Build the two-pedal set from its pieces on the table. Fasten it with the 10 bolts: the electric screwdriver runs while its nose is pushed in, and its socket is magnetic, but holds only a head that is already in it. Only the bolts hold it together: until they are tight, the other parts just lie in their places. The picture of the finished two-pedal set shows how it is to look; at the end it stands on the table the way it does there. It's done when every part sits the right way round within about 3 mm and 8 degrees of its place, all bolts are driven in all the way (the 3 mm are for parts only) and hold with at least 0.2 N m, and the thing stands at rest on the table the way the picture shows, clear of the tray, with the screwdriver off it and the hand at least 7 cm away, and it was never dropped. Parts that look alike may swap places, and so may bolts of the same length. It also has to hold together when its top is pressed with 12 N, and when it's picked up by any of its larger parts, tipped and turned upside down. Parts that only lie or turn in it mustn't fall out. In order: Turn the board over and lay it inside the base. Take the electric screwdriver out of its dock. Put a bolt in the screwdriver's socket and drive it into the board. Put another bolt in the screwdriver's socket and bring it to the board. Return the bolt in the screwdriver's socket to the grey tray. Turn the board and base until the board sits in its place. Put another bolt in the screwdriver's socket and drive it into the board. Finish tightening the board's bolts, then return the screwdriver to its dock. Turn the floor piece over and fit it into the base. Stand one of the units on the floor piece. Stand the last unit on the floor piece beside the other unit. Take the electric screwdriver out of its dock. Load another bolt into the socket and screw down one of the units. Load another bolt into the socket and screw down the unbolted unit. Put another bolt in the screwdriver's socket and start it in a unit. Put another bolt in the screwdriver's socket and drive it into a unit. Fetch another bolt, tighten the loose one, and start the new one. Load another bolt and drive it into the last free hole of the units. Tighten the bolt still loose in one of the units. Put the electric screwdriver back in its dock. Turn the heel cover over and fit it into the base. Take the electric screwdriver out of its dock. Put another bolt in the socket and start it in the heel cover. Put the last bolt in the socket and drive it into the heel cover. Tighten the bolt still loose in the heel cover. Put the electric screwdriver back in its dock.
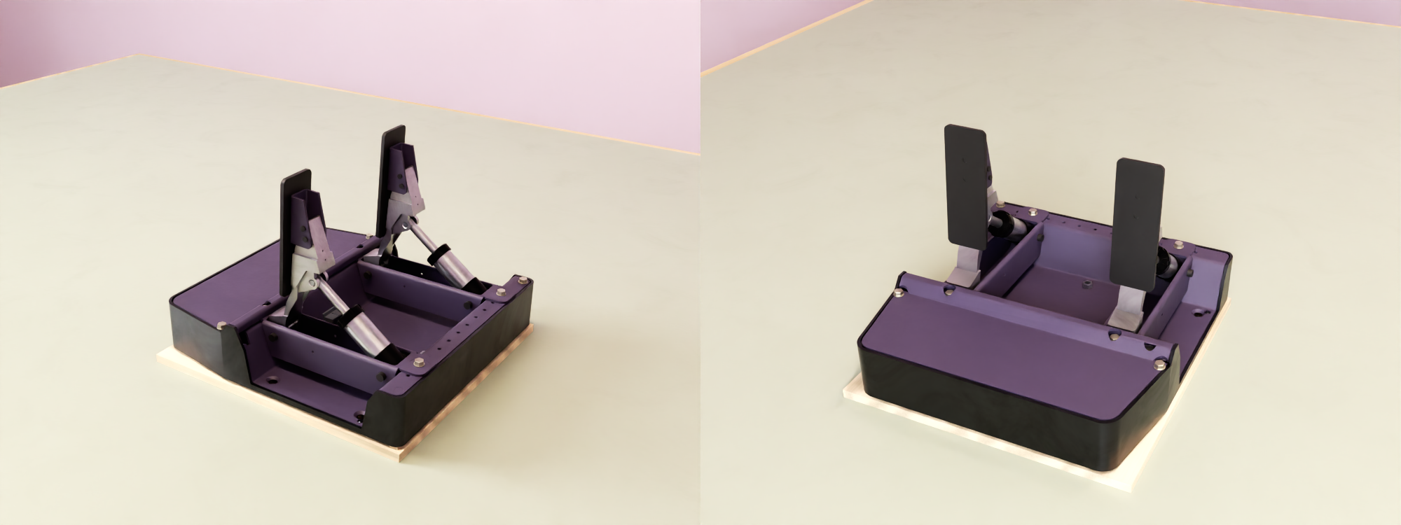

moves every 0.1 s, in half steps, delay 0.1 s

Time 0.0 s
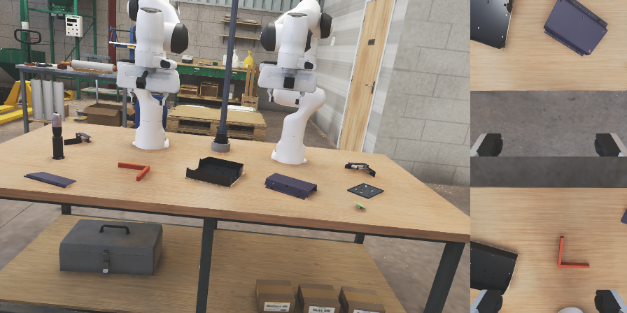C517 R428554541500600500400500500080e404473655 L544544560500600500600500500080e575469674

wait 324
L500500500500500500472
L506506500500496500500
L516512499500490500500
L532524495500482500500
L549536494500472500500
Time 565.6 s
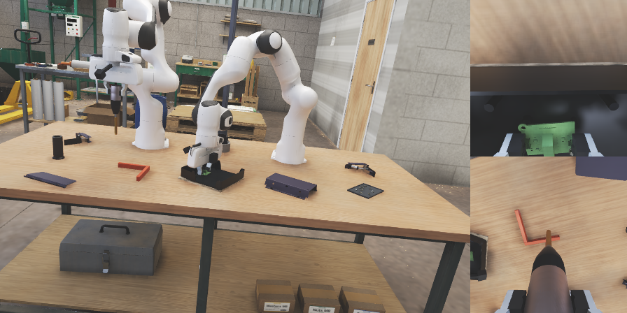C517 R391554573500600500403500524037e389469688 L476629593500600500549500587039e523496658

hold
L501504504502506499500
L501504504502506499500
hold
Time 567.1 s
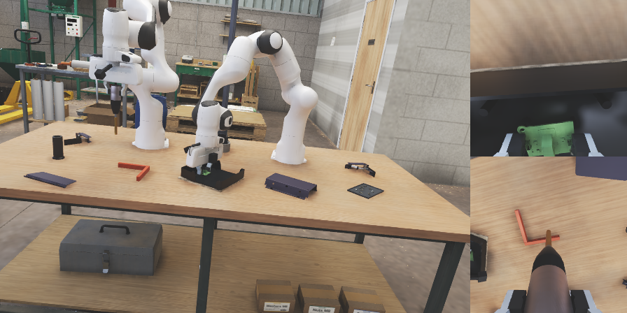C517 R391554573500600500403500524037e389469688 L476629593500600500554500584039e523495658

hold
hold
hold
L501504504
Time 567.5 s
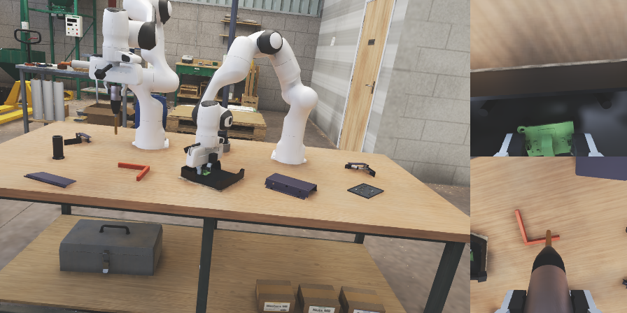C517 R391554573500600500403500524037e389469688 L476629593500600500555500584039e523495658

hold
hold
hold
hold
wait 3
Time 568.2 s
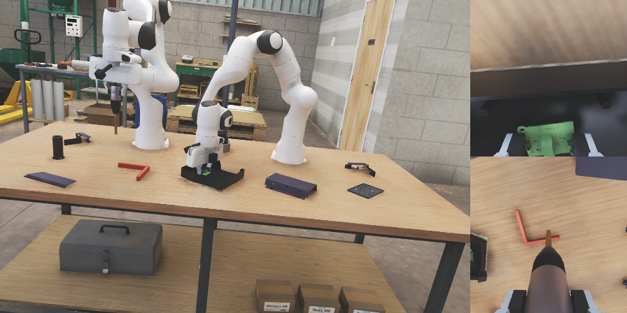C517 R391554573500600500403500524037e389469688 L476629593500600500555500584039e523495658

hold
hold
hold
hold
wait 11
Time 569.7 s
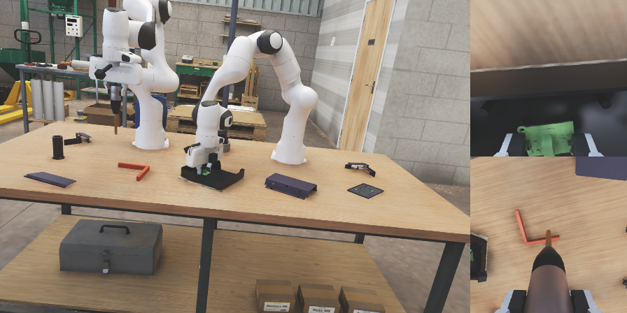C517 R391554573500600500403500524037e389469688 L476629593500600500555500584039e523495658

hold
hold
hold
hold
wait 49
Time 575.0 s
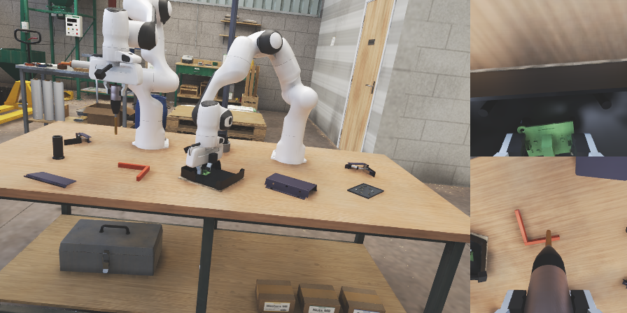C517 R391554573500600500403500524037e389469688 L476629594500600500555500584039e523495658

hold
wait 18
L501502502500498500500
L503502501500494500500
L502502499500486500500
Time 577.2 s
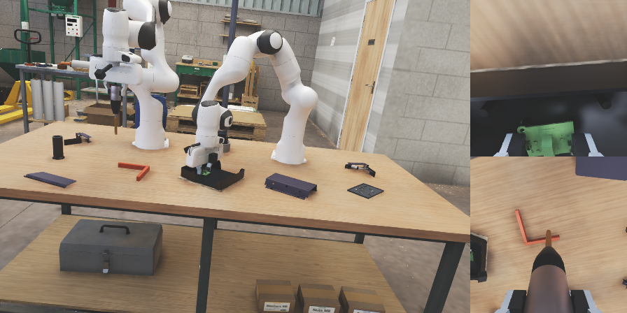C517 R391554573500600500403500524037e389469688 L476629594500600500555500584039e523495658

L503502497500482500500
L505502496500478500500
L504502494500478500500
L504502494500478500500
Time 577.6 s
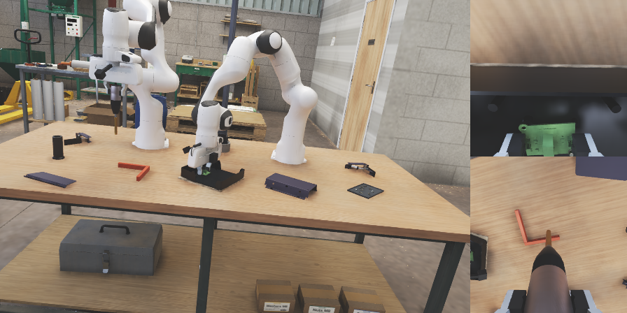C517 R391554573500600500403500524037e389469688 L476629593500600500545500589039e523496658

L504502492500478500500
L506502492500476500500
L506502492499476498500
L506502492499476498500
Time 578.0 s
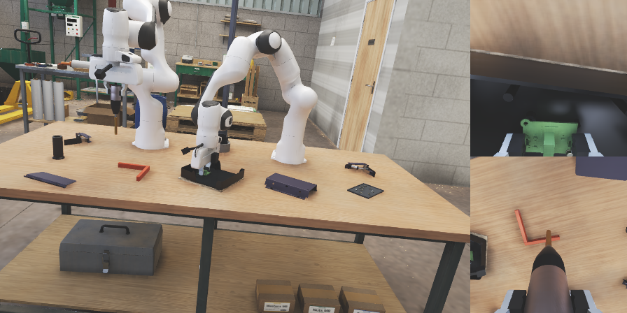C517 R391554573500600500403500524037e389469688 L477629593500600500531500595039e522496659

L504502492500476500500
L506502492500476500500
L504502494500476500500
L504502494500476500500e491506510
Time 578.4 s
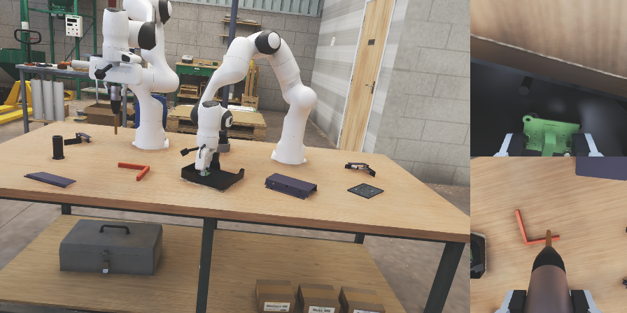C517 R391554573500600500403500524037e389469688 L477629591500600500517500599039e521496659

L506502494500476500500e486510515
L505502496500478500500e484512520
L506502494499478498500e482512521
L506502494499478498500e482514521
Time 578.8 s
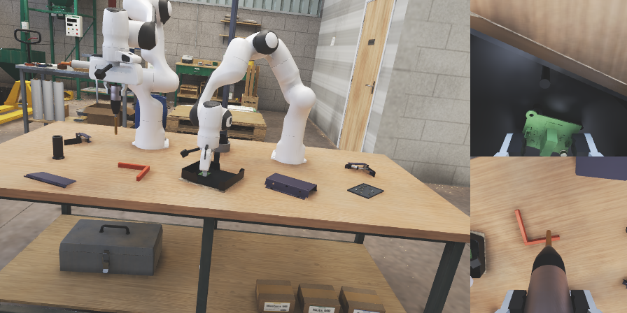C517 R391554573500600500403500524037e389469688 L478629591500600501499499600039e519498663

L504502494500478500500e481516524
L504502494500478500500e481516524
L506502494500480500463e484516520
L506504494500484500500
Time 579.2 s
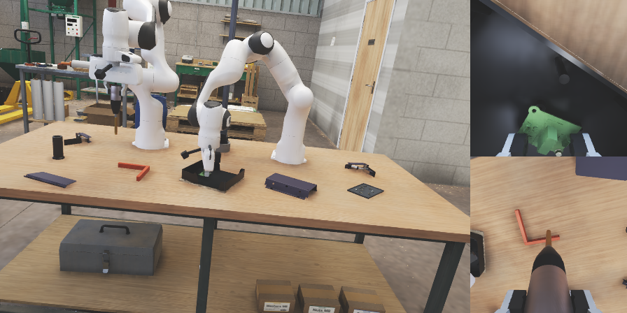C517 R391554573500600500403500524037e389469688 L479629590500600501482499598033e515500668

L498500501500504500500
hold
hold
L499500503
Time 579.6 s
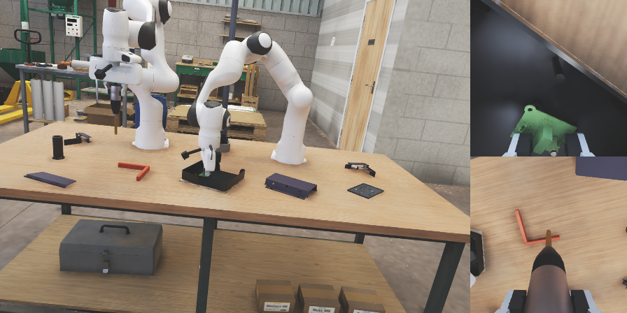C517 R391554573500600500403500524037e389469688 L479629590500600500480500598027e514501669

hold
hold
hold
hold
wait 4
